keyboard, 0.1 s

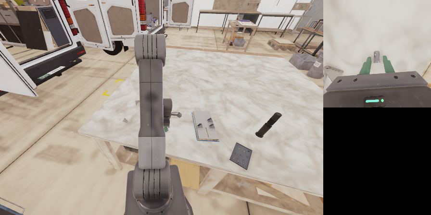R 29 711 545, 1 100 0, -1 0 -100, 34. Base. Camera 736, 0 68 73, 100 0 0

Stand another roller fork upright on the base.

> f1 s1
